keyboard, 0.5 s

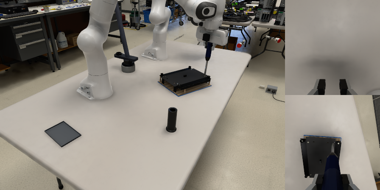R 389 375 1174, 0 100 0, 55 0 -83, 29. L 500 484 1596, 1 100 0, -79 1 -61, 24. Camera 1375, 0 51 86, 100 1 0

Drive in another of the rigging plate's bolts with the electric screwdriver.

R> f3 s1 x29
